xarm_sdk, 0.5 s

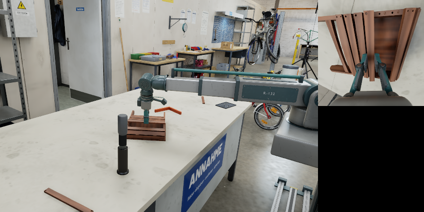R 774 198 73, 12 -19 -97, -52 83 -23, 18. Base. Camera 78 1148 540, 52 -80 -31, -83 -56 4
arm.set_servo_cartesian([773.5, 198.1, 72.6, -166.9, -0.1, -148.0])
arm.set_gripper_position(157)
base.move(0.0, 0.0, 0.0)

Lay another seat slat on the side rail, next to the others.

arm.set_servo_cartesian([773.3, 198.1, 67.0, -166.5, 0.2, -147.9])
arm.set_gripper_position(126)
